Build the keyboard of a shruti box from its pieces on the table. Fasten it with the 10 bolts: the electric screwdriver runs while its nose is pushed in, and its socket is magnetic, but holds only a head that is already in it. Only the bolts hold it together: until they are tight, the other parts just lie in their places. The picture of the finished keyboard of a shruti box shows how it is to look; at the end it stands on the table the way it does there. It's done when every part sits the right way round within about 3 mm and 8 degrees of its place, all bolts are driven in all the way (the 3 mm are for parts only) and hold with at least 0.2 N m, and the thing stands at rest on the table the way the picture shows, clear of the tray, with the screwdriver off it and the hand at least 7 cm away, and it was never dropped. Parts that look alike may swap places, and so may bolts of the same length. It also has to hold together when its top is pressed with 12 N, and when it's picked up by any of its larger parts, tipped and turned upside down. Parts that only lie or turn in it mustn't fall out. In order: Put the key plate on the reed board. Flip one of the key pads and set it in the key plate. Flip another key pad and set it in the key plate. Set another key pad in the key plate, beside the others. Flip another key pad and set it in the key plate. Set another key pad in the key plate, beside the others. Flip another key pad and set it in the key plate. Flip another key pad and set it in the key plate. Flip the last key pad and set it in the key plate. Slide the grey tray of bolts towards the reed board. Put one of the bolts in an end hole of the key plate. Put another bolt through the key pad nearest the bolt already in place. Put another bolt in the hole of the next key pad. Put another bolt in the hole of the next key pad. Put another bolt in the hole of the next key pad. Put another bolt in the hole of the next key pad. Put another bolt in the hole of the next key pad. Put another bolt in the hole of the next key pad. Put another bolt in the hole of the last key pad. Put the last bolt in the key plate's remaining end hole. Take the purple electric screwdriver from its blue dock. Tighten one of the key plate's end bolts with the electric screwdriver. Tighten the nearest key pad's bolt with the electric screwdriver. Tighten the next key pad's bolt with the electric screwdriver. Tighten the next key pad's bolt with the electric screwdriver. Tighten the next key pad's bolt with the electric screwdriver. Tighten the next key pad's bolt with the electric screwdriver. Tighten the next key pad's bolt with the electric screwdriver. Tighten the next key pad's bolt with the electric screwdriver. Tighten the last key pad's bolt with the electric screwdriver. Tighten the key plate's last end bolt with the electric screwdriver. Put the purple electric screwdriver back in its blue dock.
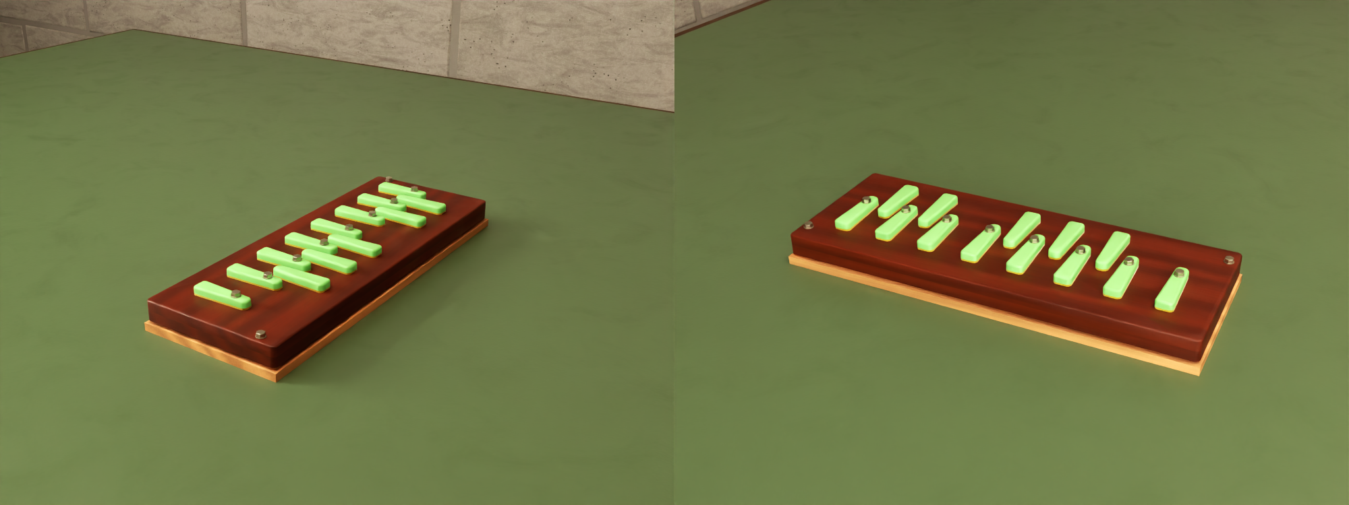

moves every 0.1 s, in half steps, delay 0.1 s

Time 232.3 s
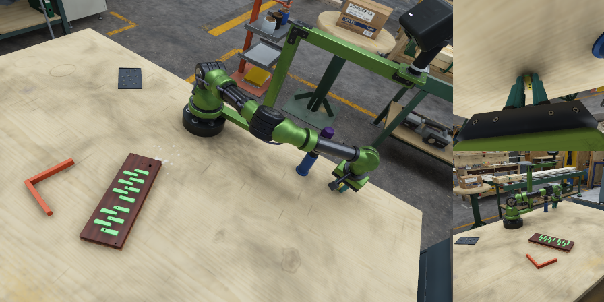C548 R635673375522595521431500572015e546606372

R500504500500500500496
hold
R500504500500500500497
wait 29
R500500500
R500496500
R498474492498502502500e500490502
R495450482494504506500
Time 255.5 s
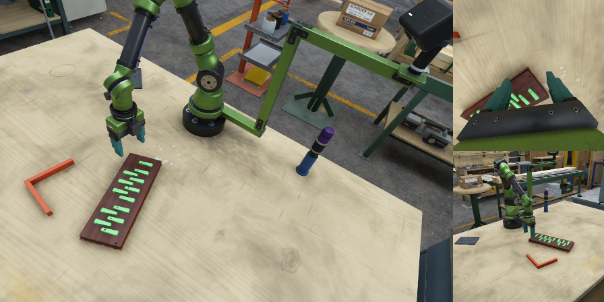C548 R451660387502600499565500576079e477550438

R435496573502546502500e518492497
R440496581500544502500e514494499
R444496585500542500500e508496500
R454498586502544500500e504498498
R462498590502542500500e506498498
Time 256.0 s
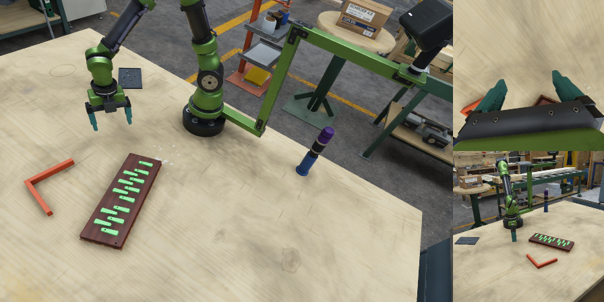C548 R433659408501600498591500541094e481548438

R470496593502542500500e506498498
R480496595502542500500e506498500
R488496597502544502500
R495494598502546500500e506498508
R501492600500546500500
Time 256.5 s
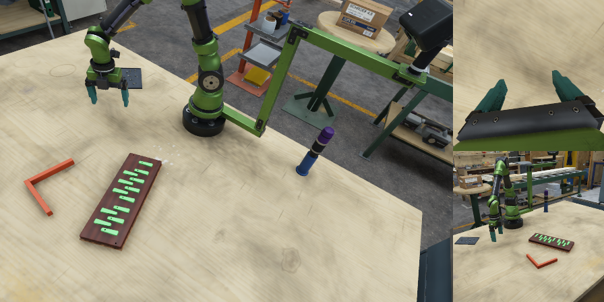C548 R426658434500600499600500501094e483547438

R507492598500548500500e502498504
R513492600502552500500
R516490595502554500500
R522488593502560500500e500500506
R524488589502562500500
